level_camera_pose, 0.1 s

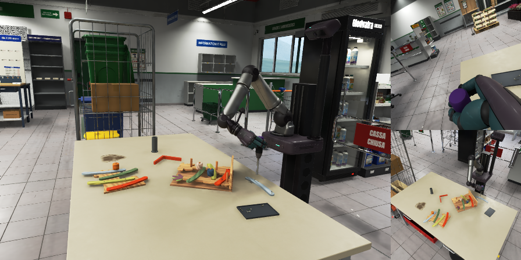R 357 362 1328, 84 53 12, 13 2 -99, 1, tips 16 42 122, 23 56 124, 6 58 124, -10 43 56, -22 42 51. Base. Camera 573, 1 22 98, 100 -3 0
R589591582584553512513502401001t500500500i500500500m500500500r500500500l500500500 B500500500

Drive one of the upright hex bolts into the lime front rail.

R589593583584552511513501401000t499506498i499497499m499497498r499499500
